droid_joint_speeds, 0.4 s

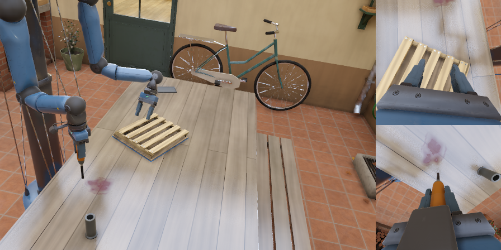R joints 10 -2 112 0 -110 -71, 411 -272 237, 0 0 -100, 88 -48 0, 30. L joints 20 1 92 33 -103 75, 418 211 177, 0 -57 -82, -100 0 0, 60. Torso joints 845. Base. Camera 1155 -1040 1065, -29 79 -54, 90 41 12

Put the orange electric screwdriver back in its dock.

[0.02, 0.03, -0.04, 0.00, 0.00, 0.05, 0.99, 0.00, 0.00, 0.00, 0.00, 0.00, 0.00, 0.37, 0.000, 0.000, 0.000, 0.000]
